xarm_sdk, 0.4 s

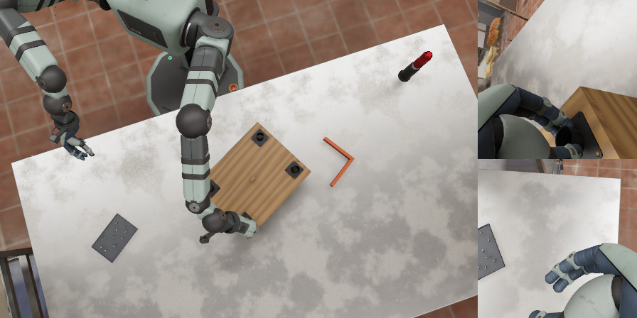R 544 14 259, 25 74 -62, 38 -66 -64, 30, tips 12 18 104, 20 61 105, 6 61 105, -8 34 55. L 514 538 146, -26 -7 -96, -3 -100 8, 13, tips 13 -26 104, 20 -50 105, 6 -52 105, -9 -36 49. Base. Camera 508 515 1418, -14 -7 -99, -45 89 0
right.set_servo_cartesian([544.1, 13.8, 259.3, -133.9, -26.7, 4.8])
right.set_gripper_position(315)
right.move_thumb(12.0, 18.2, 104.4)
right.move_index(19.7, 60.6, 105.3)
right.move_middle(5.7, 60.7, 104.8)
right.move_ring(-8.4, 33.9, 55.3)
left.set_servo_cartesian([513.9, 537.9, 145.9, 175.1, 14.8, -3.2])
left.set_gripper_position(136)
left.move_thumb(13.1, -25.9, 104.2)
left.move_index(19.8, -50.4, 105.4)
left.move_middle(5.6, -52.3, 105.2)
left.move_ring(-8.7, -35.6, 48.8)
base.move(0.0, 0.0, 0.0)

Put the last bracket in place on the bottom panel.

right.set_servo_cartesian([544.1, 13.9, 259.3, -133.9, -26.7, 4.8])
right.set_gripper_position(317)
right.move_thumb(12.1, 18.0, 104.4)
right.move_index(19.7, 60.7, 105.3)
right.move_middle(5.7, 60.8, 104.7)
right.move_ring(-8.4, 34.0, 55.4)
left.set_servo_cartesian([513.9, 537.8, 145.2, 175.1, 14.8, -3.2])
left.set_gripper_position(113)
left.move_thumb(12.1, -27.1, 104.2)
left.move_index(19.8, -50.5, 104.4)
left.move_middle(5.6, -50.4, 105.2)
left.move_ring(-8.6, -34.5, 53.4)
base.move(0.0, -0.1, 0.0)
